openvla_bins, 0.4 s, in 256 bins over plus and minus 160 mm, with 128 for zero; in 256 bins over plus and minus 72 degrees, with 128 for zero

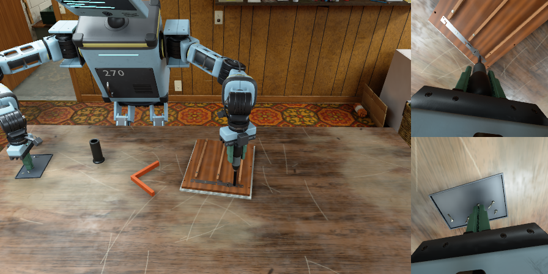R -704 116 1275, 0 83 57, 1 56 -83, 2. L 106 69 1097, 0 83 56, 92 -23 33, 36. Base. Camera 1587, 0 -83 -56

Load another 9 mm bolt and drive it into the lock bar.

128 124 126 128 128 128 0 127 123 125 128 128 128 0 128 128 128
